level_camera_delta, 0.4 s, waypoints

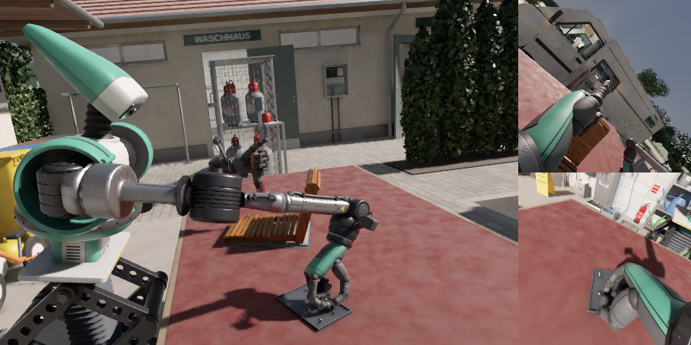R 115 469 678, 13 95 -28, -96 5 -27, 0, tips 17 36 106, 18 58 108, 6 43 74, -10 40 66, -21 39 59. L -14 223 1164, 38 -8 -92, -91 14 -38, 0, tips 66 -95 79, 21 -45 78, 5 -43 78, -11 -36 73, -28 -43 75. Base. Camera 481, -2 22 97, 100 9 0

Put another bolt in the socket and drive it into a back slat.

R500505499499500501500i500500500m500500499r500500500l500500500 L501499500501500500501t499499500i500500497m500499497r500499495l500500499 B500500500
